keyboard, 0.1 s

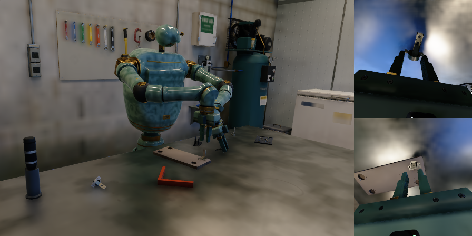R 141 337 1149, 1 100 2, 76 0 -65, 22. L 265 425 1286, 38 91 -15, 37 0 93, 38. Base. Camera 447, 1 21 98, 100 -4 0

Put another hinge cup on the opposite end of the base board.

L> a1 x38
